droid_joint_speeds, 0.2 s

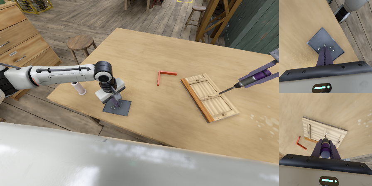R joints 69 55 -49 52 -90 104 55, 517 -454 162, -1 41 -91, -87 -46 -19, 29. L joints 67 46 -88 115 69 -84 122, 383 176 18, 0 0 -100, -79 62 0, 2. Torso joints 343. Base. Camera 140 10 539, 54 8 -84, 14 -99 0

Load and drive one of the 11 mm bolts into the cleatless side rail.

[-0.05, 0.15, 0.14, 0.40, 0.21, 0.04, -0.10, 1.00, 0.07, 0.08, 0.22, 0.00, 0.32, 0.01, -0.03, 1.00, 0.000, 0.000, 0.000, 0.00]
